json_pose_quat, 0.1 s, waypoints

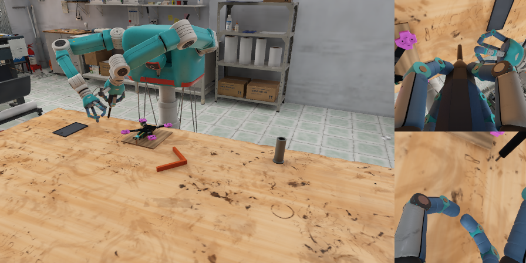R 421 -160 75, 11 64 -76, 89 -41 -21, 7, tips 0 -10 111, 96 0 108, 0 10 111, -94 0 111. L 484 -22 207, -25 -50 -83, 70 -69 20, 27, tips 0 20 122, 20 0 122, 0 -20 122, -20 0 122. Base. Camera 1450 790 635, -83 -34 -44, -38 93 0
{"right": {"position": [0.421, -0.160, 0.075], "rotation": [0.262, -0.809, -0.476, -0.221], "gripper": 0.007, "thumb": [0.000, -0.010, 0.111], "index": [0.096, 0.000, 0.108], "middle": [0.000, 0.010, 0.111], "ring": [-0.094, 0.000, 0.111]}, "left": {"position": [0.484, -0.022, 0.207], "rotation": [0.195, 0.892, 0.344, -0.218], "gripper": 0.027, "thumb": [0.000, 0.020, 0.122], "index": [0.020, 0.000, 0.122], "middle": [0.000, -0.020, 0.122], "ring": [-0.020, 0.000, 0.122]}, "base": [0.000, 0.000, 0.000]}

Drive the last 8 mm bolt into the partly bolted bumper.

{"right": {"position": [0.427, -0.170, 0.075], "rotation": [0.274, -0.878, -0.353, -0.172], "thumb": [0.000, -0.010, 0.112], "index": [0.097, 0.000, 0.109], "ring": [-0.096, 0.000, 0.109]}, "left": {"position": [0.482, -0.012, 0.210], "rotation": [0.139, 0.912, 0.352, -0.156], "gripper": 0.012, "thumb": [0.000, -0.004, 0.108], "index": [-0.015, -0.003, 0.097], "middle": [0.000, 0.016, 0.095], "ring": [0.015, -0.003, 0.096]}}
